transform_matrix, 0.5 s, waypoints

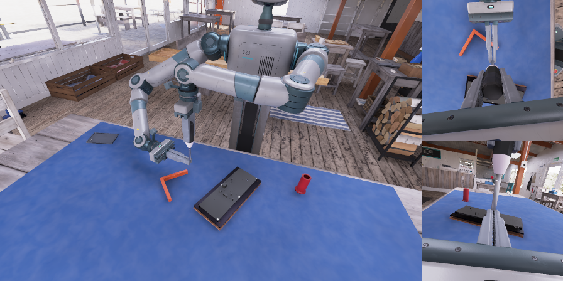R 524 -201 114, 17 98 -1, 98 -17 0, 3. L 525 -193 253, 0 0 -100, -100 6 0, 32. Base. Camera 1121 57 726, -77 -20 -61, -29 96 4
right matrix: 0.004 0.985 0.174 0.524 0.010 -0.174 0.985 -0.201 1.000 -0.002 -0.010 0.114; gripper: 0.003
left matrix: -0.063 -0.998 0.004 0.525 -0.998 0.063 -0.002 -0.193 0.002 -0.004 -1.000 0.253; gripper: 0.032
base: 0.000 0.000 0.000

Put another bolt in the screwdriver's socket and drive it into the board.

right matrix: 0.001 0.986 0.168 0.523 0.003 -0.168 0.986 -0.202 1.000 -0.001 -0.004 0.110; gripper: 0.017
left matrix: -0.058 -0.998 0.000 0.525 -0.998 0.058 0.003 -0.192 -0.003 0.000 -1.000 0.250; gripper: 0.022
